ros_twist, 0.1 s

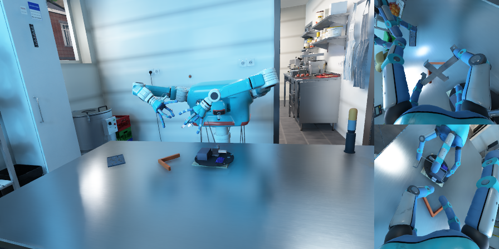R 462 -205 232, 14 79 -60, 98 -19 -1, 18, tips 0 -16 123, 96 0 109, 0 16 124, -92 0 112. L 451 -104 185, 12 -72 -69, -97 5 -22, 84, tips 0 50 123, 75 0 122, 0 -48 123, -75 0 122. Base. Camera 1599 291 483, -91 -32 -24, -31 95 -9

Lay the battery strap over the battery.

right_twist: {linear: {x: -0.013, y: -0.017, z: -0.020}, angular: {x: -0.09, y: 0.89, z: -0.85}}
right_gripper: {position: 0.018}
right_thumb: {thumb_x: 0.000, thumb_y: 0.000, thumb_z: 0.000}
right_index: {index_x: 0.000, index_y: 0.000, index_z: 0.000}
right_middle: {middle_x: 0.000, middle_y: 0.000, middle_z: 0.000}
right_ring: {ring_x: 0.000, ring_y: 0.000, ring_z: 0.000}
left_twist: {linear: {x: 0.109, y: 0.122, z: -0.088}, angular: {x: 0.96, y: 0.22, z: 0.12}}
left_gripper: {position: 0.070}
left_thumb: {thumb_x: 0.000, thumb_y: 0.000, thumb_z: 0.000}
left_index: {index_x: 0.000, index_y: 0.000, index_z: 0.000}
left_middle: {middle_x: 0.000, middle_y: 0.000, middle_z: 0.000}
left_ring: {ring_x: 0.000, ring_y: 0.000, ring_z: 0.000}
cmd_vel: {linear: {x: 0.000, y: 0.000}, angular: {z: 0.00}}
